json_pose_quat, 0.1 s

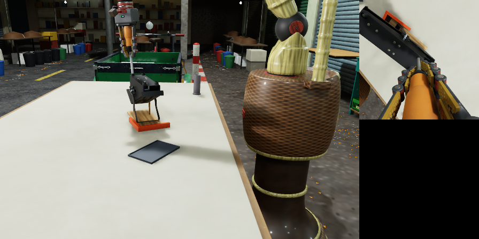R 706 12 270, -7 1 -100, 90 -42 -7, 25. Base. Camera 455 1289 400, 3 -95 -31, -100 -3 1
{"arm": {"position": [0.706, 0.012, 0.270], "rotation": [0.022, -0.843, -0.537, 0.029], "gripper": 0.025}, "base": [0.000, 0.000, 0.000]}

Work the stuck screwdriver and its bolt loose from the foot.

{"arm": {"position": [0.706, 0.012, 0.274], "rotation": [0.027, -0.843, -0.537, 0.027], "gripper": 0.006}}
